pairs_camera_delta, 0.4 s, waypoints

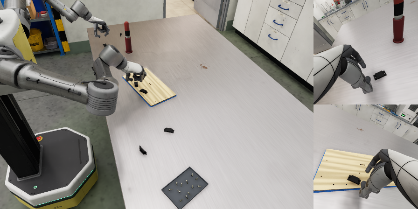R -112 -131 1240, -3 58 81, 99 -8 9, 16, tips 16 28 122, 18 73 123, 7 47 80, -11 44 71. L -382 -479 1622, 10 85 52, -88 32 -35, 15, tips 16 -29 122, 18 -73 123, 7 -47 80, -11 -43 72. Base. Camera 794, 0 -74 -67

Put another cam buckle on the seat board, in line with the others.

R: position x=+8 y=+4 z=-9 rotation rx=-0.1 ry=-1.5 rz=-1.3 grip=-6 thumb thumb_x=+0 thumb_y=+6 thumb_z=-1 index index_x=+1 index_y=-5 index_z=-1 middle middle_x=+0 middle_y=+0 middle_z=-2 ring ring_x=+0 ring_y=+0 ring_z=-2 | L: position x=+0 y=+0 z=+0 grip=+1 thumb thumb_x=+0 thumb_y=+0 thumb_z=+0 middle middle_x=+0 middle_y=-1 middle_z=+0 ring ring_x=+0 ring_y=+0 ring_z=+0 | base forward=+0 left=+0 turn_left=+0.0
